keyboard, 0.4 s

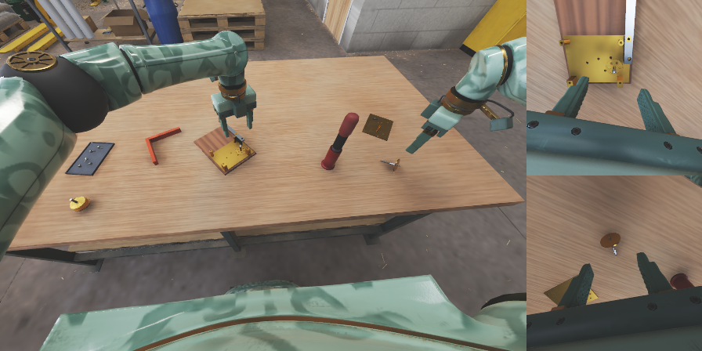R 450 379 356, 0 100 0, -75 0 -67, 62. L -80 390 427, -3 100 1, 87 2 48, 70. Base. Camera 511, 0 84 54, 100 0 0

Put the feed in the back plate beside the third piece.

R> d8 f28 s1 q3
